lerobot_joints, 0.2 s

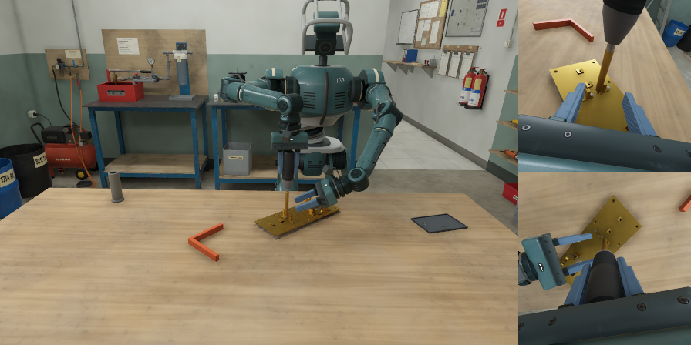R joints 99 31 -99 75 -82 87 -140, 559 -184 954, 2 0 -100, 5 -100 0, 37. L joints 83 -5 -138 42 -149 -47 65, 552 -143 829, -4 -90 -44, -100 4 0, 56. Torso joints 361. Base. Camera 1585 -283 1347, -93 1 -37, 0 100 0
{"right_j1.pos": 98.6, "right_j2.pos": 31.3, "right_j3.pos": -99.5, "right_j4.pos": 75.0, "right_j5.pos": -82.2, "right_j6.pos": 86.7, "right_j7.pos": -139.9, "right_grip.pos": 33, "left_j1.pos": 83.2, "left_j2.pos": -5.2, "left_j3.pos": -138.5, "left_j4.pos": 42.0, "left_j5.pos": -148.7, "left_j6.pos": -46.6, "left_j7.pos": 64.9, "left_grip.pos": 51, "t1.pos": 360.8, "forward.pos": 0.0, "left.pos": 0.0, "turn_left.pos": 0.0}

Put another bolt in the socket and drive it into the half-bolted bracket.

{"right_j1.pos": 98.8, "right_j2.pos": 31.6, "right_j3.pos": -99.2, "right_j4.pos": 75.0, "right_j5.pos": -81.8, "right_j6.pos": 87.0, "right_j7.pos": -140.1, "right_grip.pos": 25, "left_j1.pos": 83.3, "left_j2.pos": -5.1, "left_j3.pos": -138.4, "left_j4.pos": 42.2, "left_j5.pos": -148.7, "left_j6.pos": -46.5, "left_j7.pos": 64.9, "left_grip.pos": 51, "t1.pos": 360.7, "forward.pos": 0.0, "left.pos": -0.1, "turn_left.pos": 0.0}
